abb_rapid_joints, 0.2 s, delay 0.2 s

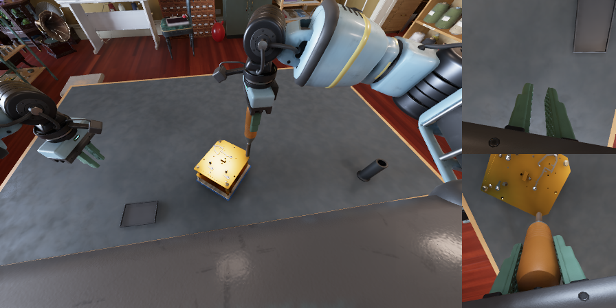R joints 113 31 -83 100 -88 97 -19, 487 -122 264, 0 0 -100, 100 -3 0, 37. L joints 108 61 -92 102 -93 85 -64, 489 347 173, 0 0 -100, -96 27 0, 17. Torso joints 446. Camera 161 -11 589, 57 -9 -82, -15 -99 0
T_ROB_R: MoveAbsJ [112.8,30.7,-82.8,100.0,-88.2,97.4,-18.7], vmax, fine, tool0;
T_ROB_R: g_MoveTo 36.7;
T_ROB_L: MoveAbsJ [107.8,60.6,-91.8,101.7,-93.0,85.1,-64.4], vmax, fine, tool0;
T_ROB_L: g_MoveTo 16.6;
Set_torso [446.3];

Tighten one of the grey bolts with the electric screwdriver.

T_ROB_R: MoveAbsJ [112.5,30.7,-83.0,100.0,-88.3,97.2,-18.7], vmax, fine, tool0;
T_ROB_R: g_MoveTo 26.7;
T_ROB_L: MoveAbsJ [107.9,60.5,-91.8,101.7,-92.9,85.2,-64.4], vmax, fine, tool0;
